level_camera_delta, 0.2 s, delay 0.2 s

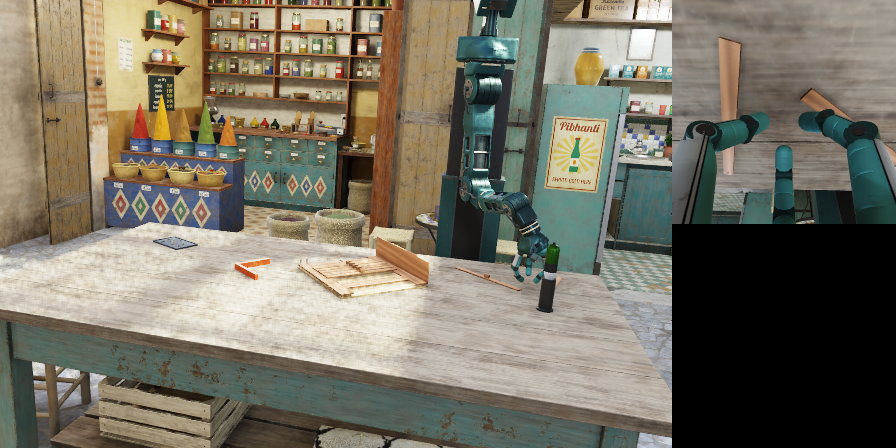R 646 558 1752, 9 97 24, -71 -10 70, 35, tips 0 -25 152, 22 13 152, -22 13 152. Base. Camera 605, 1 23 97, 100 -5 0

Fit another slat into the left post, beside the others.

R579493521478477506500t500500500i500500500m500500500 B500500500
